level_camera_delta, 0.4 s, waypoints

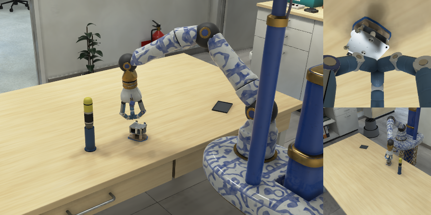R -96 793 1540, 8 100 6, -92 5 39, 0, tips 0 -7 132, 6 4 133, -7 5 132. Base. Camera 884, 1 43 90, 100 -3 0

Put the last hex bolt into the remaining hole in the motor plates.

R490516492501500500501t500508494i488493489m511494491 B500500500
